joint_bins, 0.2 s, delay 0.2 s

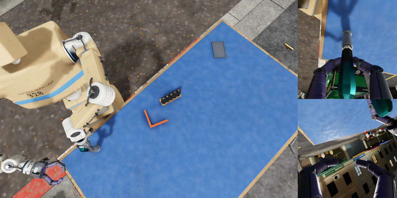R joints 78 51 -96 111 -3 -16 17, 527 -110 299, 65 69 -31, -56 71 42, 40, tips 0 -29 130, 0 28 131. L joints 98 1 -110 86 -52 -4 35, 439 -16 166, 24 -30 -93, 78 62 0, 23, tips 0 19 145, 0 -20 146. Torso joints 531. Base. Camera 608 373 1136, -27 8 -96, 46 89 -5

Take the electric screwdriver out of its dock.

128 128 128 128 128 128 128 80 128 128 128 128 128 128 137 130 135 132 121 135 131 17 128 128 128 128 128 128 128 128 128 128
